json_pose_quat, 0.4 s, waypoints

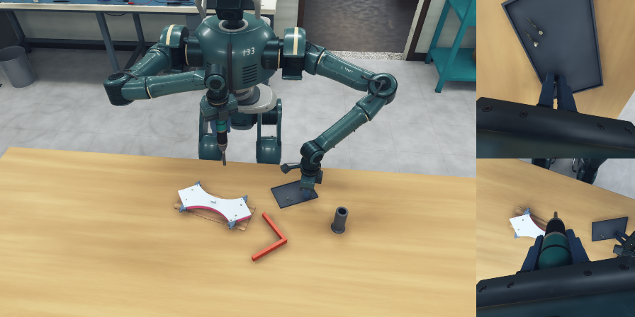R 332 -11 265, -1 0 -100, -48 88 1, 36. L 367 289 15, -1 0 -100, -99 13 1, 7. Base. Camera 1281 193 1123, -69 -11 -72, -12 99 -4
{"right": {"position": [0.332, -0.011, 0.265], "rotation": [0.006, 0.247, -0.969, -0.003], "gripper": 0.036}, "left": {"position": [0.367, 0.289, 0.015], "rotation": [0.002, 0.660, -0.751, -0.002], "gripper": 0.007}, "base": [0.000, 0.000, 0.000]}

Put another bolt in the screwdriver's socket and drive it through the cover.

{"right": {"position": [0.332, -0.011, 0.266], "rotation": [0.006, 0.250, -0.968, 0.001], "gripper": 0.026}, "left": {"position": [0.366, 0.289, 0.014], "rotation": [0.003, 0.660, -0.751, -0.002], "gripper": 0.004}}
